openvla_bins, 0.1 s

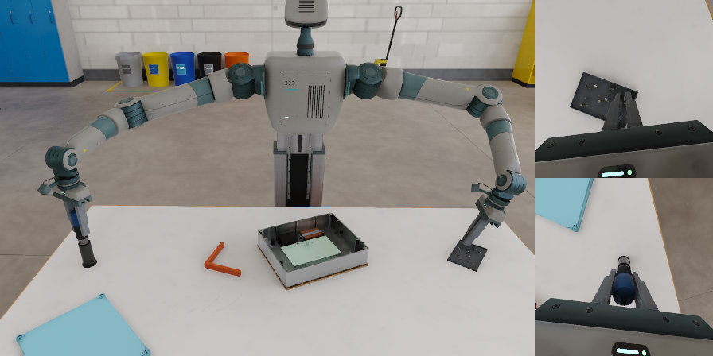R -617 170 1323, 0 89 46, -86 -23 46, 37. L 721 226 1445, -32 81 49, 18 -45 87, 10. Base. Camera 896, -1 -89 -46

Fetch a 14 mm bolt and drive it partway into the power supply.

128 128 128 128 128 128 0 127 129 129 128 128 128 20 128 128 128
